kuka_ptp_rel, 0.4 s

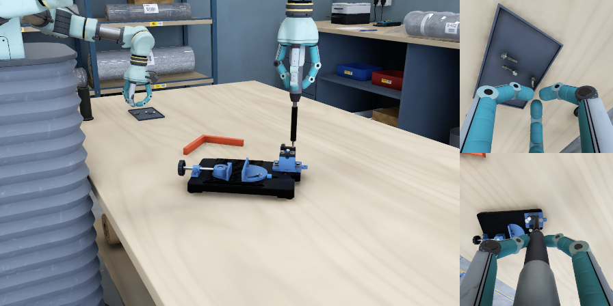R joints 101 21 -116 41 -98 101 -125, 664 -272 227, -1 0 -100, 34 -94 0, 21, tips 0 -20 146, 16 10 146, -15 8 146. L joints 63 57 -76 74 -132 105 -140, 475 454 35, -18 0 -98, -53 -84 10, 11, tips 0 13 132, 11 -6 133, -12 -7 132. Torso joints 367. Base. Camera 49 -1140 438, 43 84 -34, 89 -46 -1

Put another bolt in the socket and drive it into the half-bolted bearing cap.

R: PTP_REL {A1 -0.48, A2 0.05, A3 0.12, A4 0.01, A5 0.00, A6 -0.52, A7 0.24}
R: GRIP(6.6)
L: PTP_REL {A1 -2.89, A2 -1.35, A3 1.43, A4 -2.23, A5 -0.58, A6 -2.33, A7 7.76}
L: GRIP(10.9)
